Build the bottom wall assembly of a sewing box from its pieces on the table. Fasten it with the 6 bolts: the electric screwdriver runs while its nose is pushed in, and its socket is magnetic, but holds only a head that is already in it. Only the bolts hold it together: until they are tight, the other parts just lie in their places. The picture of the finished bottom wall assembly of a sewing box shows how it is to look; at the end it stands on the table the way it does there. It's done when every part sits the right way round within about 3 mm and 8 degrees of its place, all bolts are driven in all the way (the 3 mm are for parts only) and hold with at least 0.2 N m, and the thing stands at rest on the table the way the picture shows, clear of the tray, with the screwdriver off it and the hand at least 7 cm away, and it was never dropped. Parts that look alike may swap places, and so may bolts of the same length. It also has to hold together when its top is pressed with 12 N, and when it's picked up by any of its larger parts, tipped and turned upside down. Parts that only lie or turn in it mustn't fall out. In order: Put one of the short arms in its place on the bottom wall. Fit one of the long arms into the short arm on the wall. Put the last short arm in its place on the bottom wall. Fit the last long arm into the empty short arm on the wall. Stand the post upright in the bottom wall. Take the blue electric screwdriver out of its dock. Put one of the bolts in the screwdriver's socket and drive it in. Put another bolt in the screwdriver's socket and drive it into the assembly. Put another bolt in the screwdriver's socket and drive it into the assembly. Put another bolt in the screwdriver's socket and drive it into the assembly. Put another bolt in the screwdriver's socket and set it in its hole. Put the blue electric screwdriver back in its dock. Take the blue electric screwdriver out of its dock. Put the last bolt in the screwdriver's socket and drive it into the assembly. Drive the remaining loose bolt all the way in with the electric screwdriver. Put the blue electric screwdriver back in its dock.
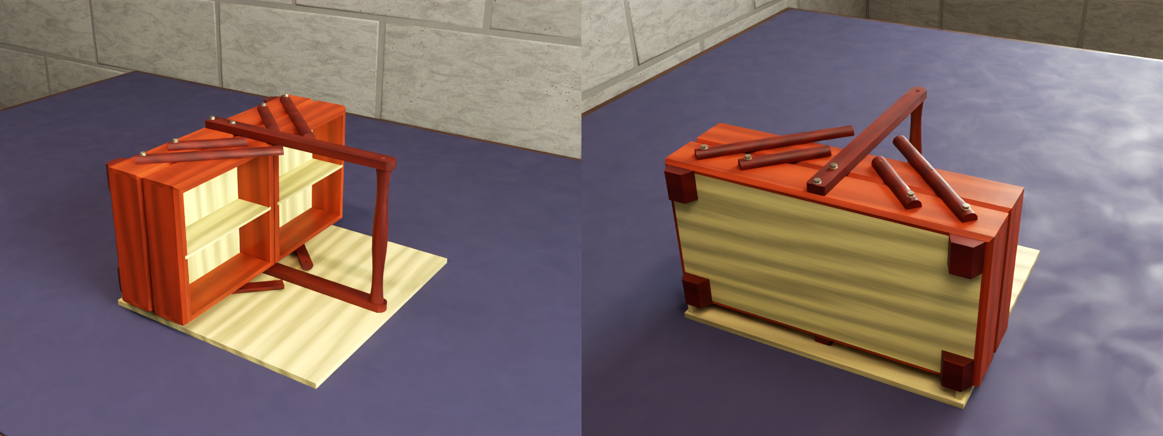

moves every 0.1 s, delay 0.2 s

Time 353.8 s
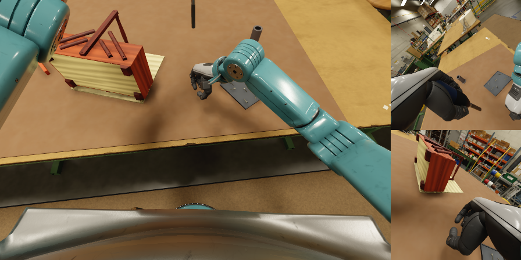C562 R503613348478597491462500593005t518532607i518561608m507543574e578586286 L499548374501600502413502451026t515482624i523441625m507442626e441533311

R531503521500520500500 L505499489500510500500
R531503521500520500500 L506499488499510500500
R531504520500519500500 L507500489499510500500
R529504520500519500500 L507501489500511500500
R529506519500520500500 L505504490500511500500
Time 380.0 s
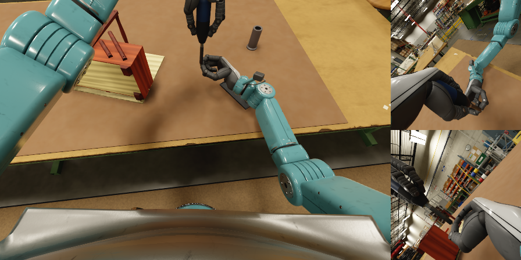C562 R501598361402484489489500599000t519541605i519554606m507545563e561600272 L505568362502600502400502497026t515483624i524441625m506442626e442547310

L499499499
hold
L500500499
hold
L501499499
L501499500
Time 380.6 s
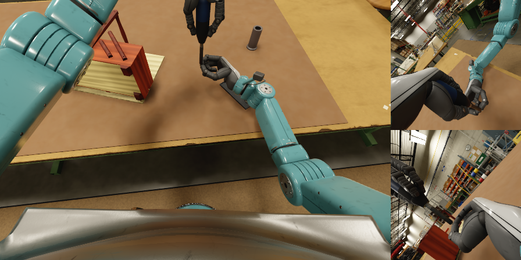C562 R501598361402484489489500599000t519541605i519554606m507545563e561600272 L505569362502600502400502497026t515483624i524441625m506442626e442548310

hold
L500500500
L500500500500498500500
L499499500500492500500
L499499501500485500500
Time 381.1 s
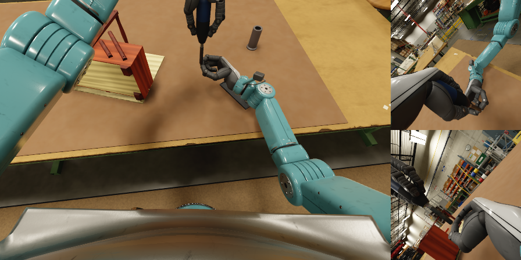C562 R501598361402484489489500599000t519541605i519554606m507545563e561600272 L505569362502600502400502496026t515483624i524441625m506442626e442548310

L499500501500481500500
L500500501500480500500
L500500501500480500500
L499499501500480500500
L499499501500480500500
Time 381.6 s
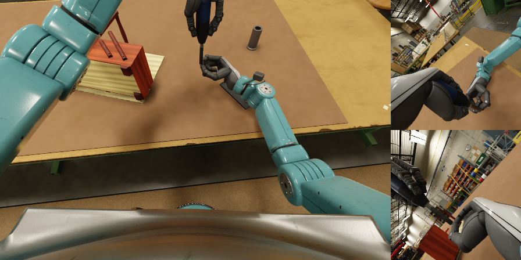C562 R501598361402484489489500599000t518541605i519554607m507545563e561600272 L505569362501600502405501468026t515483624i524441625m506442626e438552309

L499499501500480500500
L499500501500481500500
L499500501500481500500
L499499501500481500500
L499499500500480500500
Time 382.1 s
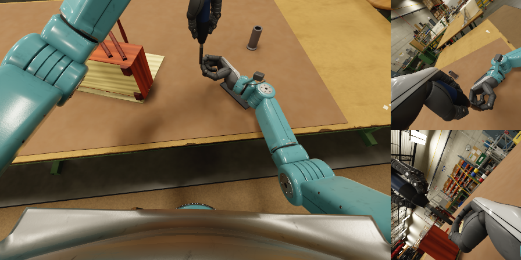C562 R501598361402484489489500599000t518541605i519554607m507545563e561600272 L504569363500600502425501434026t515483624i524441625m506442626e435555308

L500500500500480500500
L499500500500481500500
L499499500500481500500
R500499500 L499499500500482500500
L500499500500488500500t501486498
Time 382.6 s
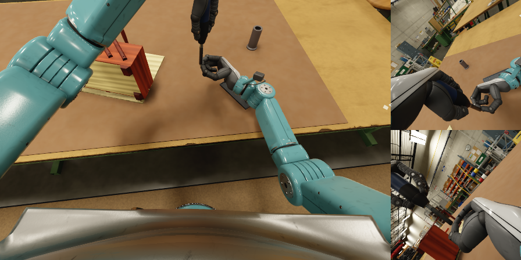C562 R501598361402484489489500599000t518541605i519554607m507545563e561600272 L503569364499600502450501413026t515482624i524441625m506442626e437556308

L500500500
hold
hold
hold
hold
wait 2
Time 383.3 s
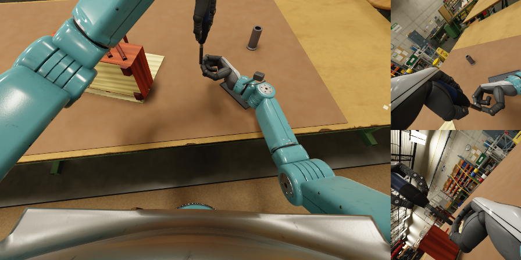C562 R501598361402484489489500599000t518541605i519554607m507545563e561600272 L503569364498600502463501407026t515483624i524441625m506442626e439556308

Le529527489
hold
L500501499
hold
Ri501495498
hold
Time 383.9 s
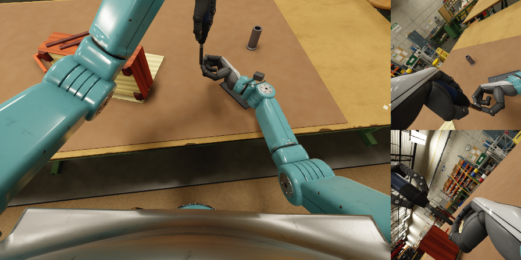C562 R501598361402484489489500599000t518541605i519554606m507545563e561600272 L503569364499600502463501407026t515483624i524441625m506442625e446562306

L501499500
L500498500
hold
L500497500
hold
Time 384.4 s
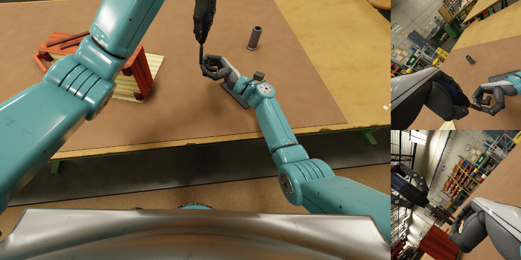C562 R501598361402484489489500599000t518541605i519553607m507545563e561600272 L503569364498600502463501407026t515483624i524441625m506442625e446562306

hold
L500498500
hold
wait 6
Le506504498
hold
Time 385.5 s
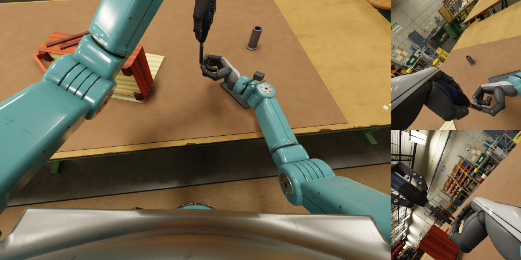C562 R501598361402484489489500599000t518541605i519553607m507545563e561600272 L503568364499600502463501407026t515483624i524441625m506442625e446562306

Rt502506497
hold
hold
L500499502
hold
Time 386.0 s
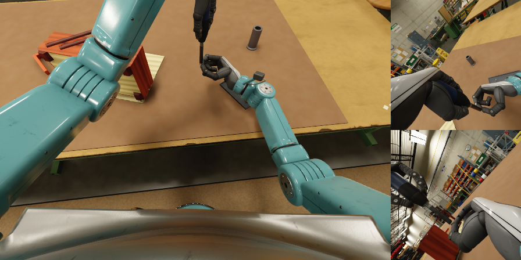C562 R501598361402484489489500599000t519541606i519553607m507545563e562600272 L503568364499600502463501407026t515483624i524441625m506442625e448563305

L500500501
hold
hold
hold
L500500500
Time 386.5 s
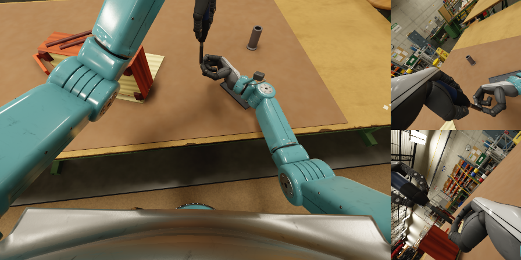C562 R501598361402484489489500599000t519541606i519553607m507545563e561600272 L503568364499600502463501407026t515483624i524441625m506442625e448563305

L499500499t500486498
Rt501507496i501495497 L498500498
L499500497
L500500497
L501499498
L502500499
L503500500
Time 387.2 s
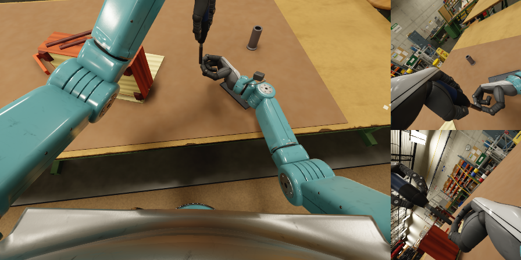C562 R501598361402484489489500599000t519541606i519553607m507545563e561600272 L503568364499600502463501407026t515483624i524441625m506442625e447563305

L502499501
L500499502
hold
L499500501t501485498
L498499500
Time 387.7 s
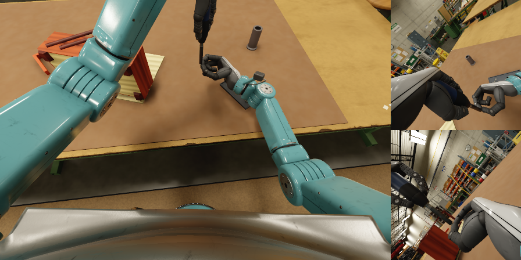C562 R501598361402484489489500599000t519541606i519553607m507545563e562600272 L503568364498600502463501407026t515483624i524442625m506442625e448563305

L499499499
L500499498
L501500498
L501500499
L501500500
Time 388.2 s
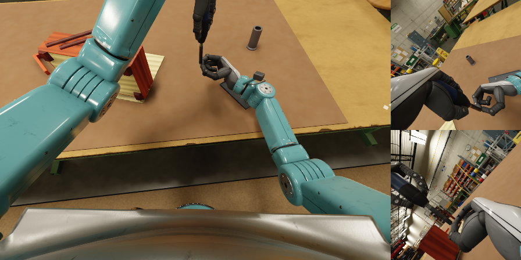C562 R501598361402484489489500599000t519541606i519553607m507545563e561600272 L503568364499600502463501407026t515483624i524441625m506442625e448563305

hold
L500499501
hold
hold
Lm499511494
L500500499500505500500
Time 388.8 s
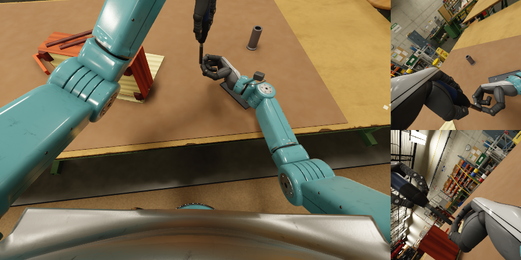C562 R501598361402484489489500599000t519541606i519553607m507545563e562600272 L503568364498600502463501407026t515483624i524441625m506442625e448563305

L501500499500513500500
L501499499500518500500
L501499499500519500500
L501499499500519500500
L501500499499520500500
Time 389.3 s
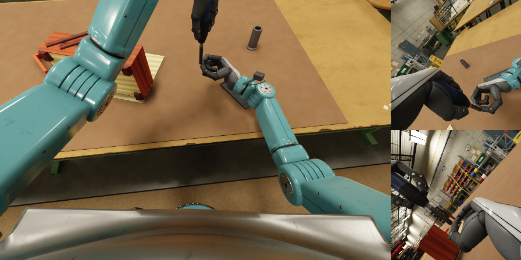C562 R501598361402484489489500599000t519541606i519553607m507545563e561600272 L504568364499600502446501416026t515483624i524441625m505442625e446563305

L500499499499520500500
L500499499500519499500
L501499499500519499500
L501499499500520500500
L501499499500520500500
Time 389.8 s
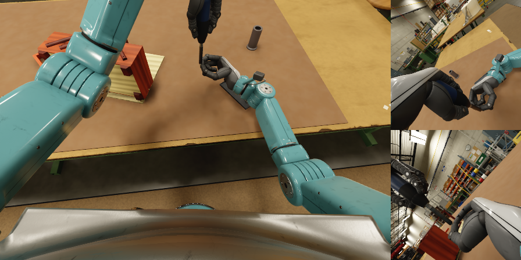C562 R501598361402484489489500599000t519541606i519553607m507545563e561600272 L504568363500600502420501440026t515483624i524441625m505442625e444561306

L501500499500519500500
L501500499500519500500
Rt500507496 L500499498500520500500t500486498
L500499498500520500500
L500500499500519500500
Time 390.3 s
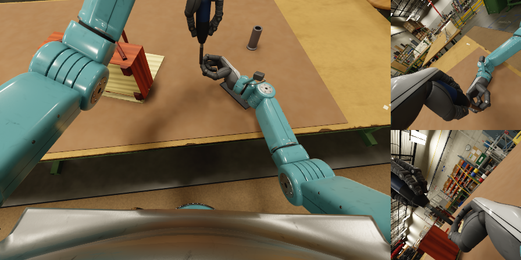C562 R501598361402484489489500599000t519541606i519553607m507545563e561600272 L505569363501600502404502473026t515483624i524441625m505442625e445557308

Ri501495498 L500500499500514500500
L500500499500507501500
hold
hold
Rt501507495 Lt499486498
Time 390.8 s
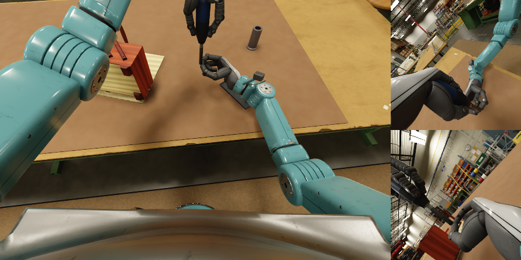C562 R501598361402484489489500599000t519541606i520553607m507545563e561600272 L505569362502600502400502497026t515483624i524441625m505442625e447552309

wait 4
Le510506497
Lm500510495
hold
hold
hold
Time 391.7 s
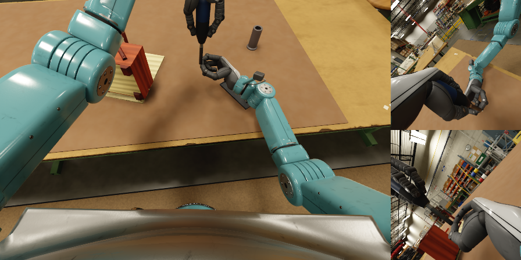C562 R501598361402484489489500599000t519541606i520553607m507545563e561600272 L505569362502600502400502496026t515483624i524441625m505442625e450553308

L501499500
L501498500
hold
Ri500495498 L500498499
L500497499
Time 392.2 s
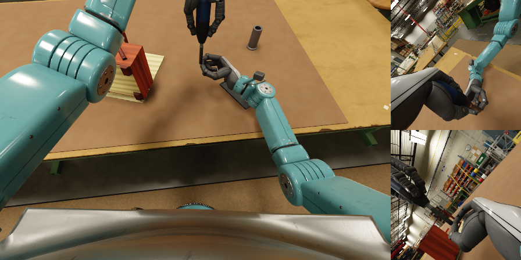C562 R501597361402484489489500599000t519541606i520553607m507545563e562600272 L505569362502600502400502496026t515483624i524441625m506442625e450553308

hold
hold
hold
hold
hold
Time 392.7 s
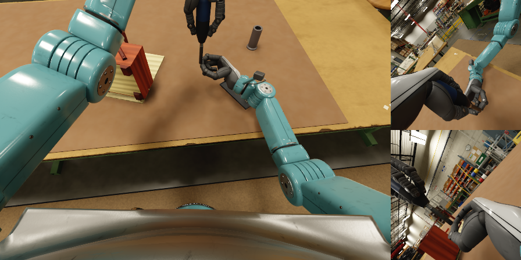C562 R501597361402484489489500599000t519541606i519553607m507545563e562600272 L505568362501600502400502496026t515483624i524441625m506442625e450553308

hold
hold
hold
hold
Lt500485498
hold
hold
hold
L500499500
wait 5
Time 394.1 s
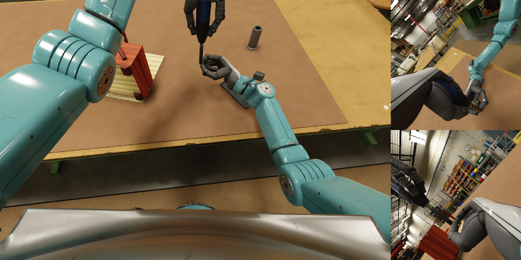C562 R501598361402484489489500599000t519541606i519553607m507545563e562600272 L505568362502600502400502496026t515483624i524441625m506442626e450553308

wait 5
Rt500505496i500497498
Rt500502499i500499500
Rt500499500i500501500
Rt500498500i500502500
Rt500497500i500502500
Rt500497500i500503500
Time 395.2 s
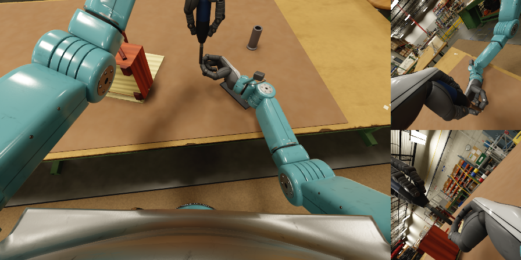C562 R501598361402484489489500599000t519541606i519554607m507545563e562600272 L505568362502600502400502496026t515483624i524441625m506442626e450553308

Rt499494500i499506500m500499505
Rm500498507
Rm500498507
Rm499500506
Ri500501501m499501504 L500498500
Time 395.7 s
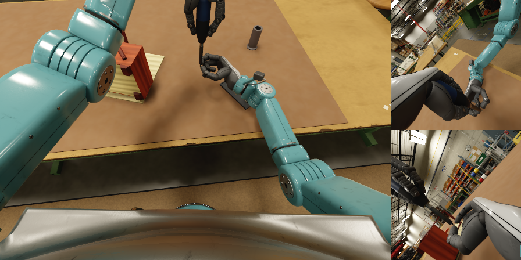C562 R501598361402484489489500599002t518534606i518560607m507543568e562600272 L505568362501600502400502496026t515483624i524441625m506442626e450552308

Rm500500502 L500497500
Rm500501502 L500496500
L500494499e496495501
L500491499
L500488500e495490502
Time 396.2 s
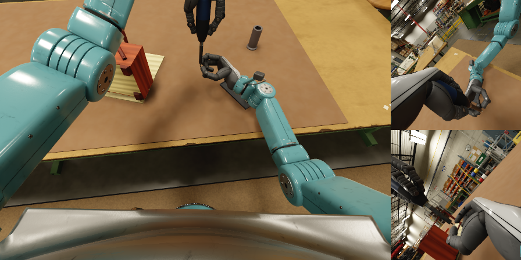C562 R501598361402484489489500599004t518533606i518561608m506544574e562600272 L505567362501600502400502496026t515483624i524441625m506442626e449551308

L500489500
L499492501
L500497500
hold
hold
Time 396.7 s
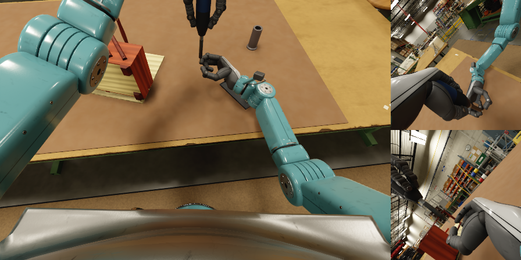C562 R501598361402484489489500599004t518533606i518561608m506544574e562600272 L505563362501600502400501496026t515483624i524441625m506442626e448548309

hold
hold
hold
hold
hold
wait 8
